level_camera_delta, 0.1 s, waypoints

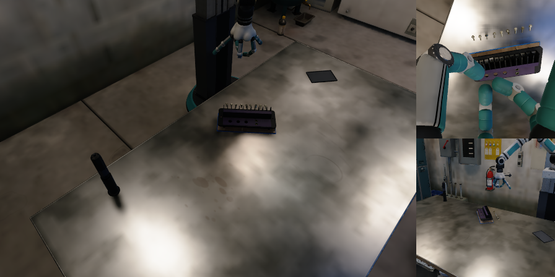R 140 693 1078, 0 100 0, 35 0 -93, 16, tips 0 -16 132, 112 -36 129, 9 13 133, -9 13 132, -113 -36 129. Base. Camera 973, -1 76 65, 100 1 0

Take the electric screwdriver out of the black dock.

R500501500500500500501t500499500i500500500m500500500r500500500l500500500 B500500500
